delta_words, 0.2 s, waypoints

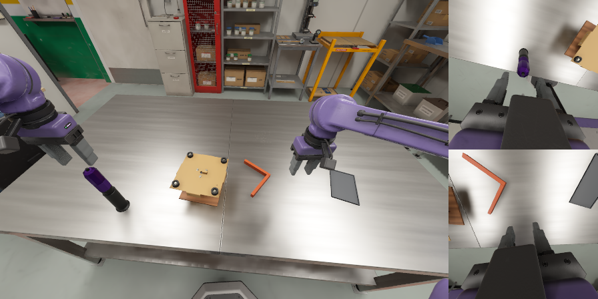R 243 412 321, 0 100 1, 100 0 6, 40. L -381 318 283, 0 100 0, 100 0 -1, 60. Base. Head -3 45. Camera 586, 0 71 71, 100 0 0

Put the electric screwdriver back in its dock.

done
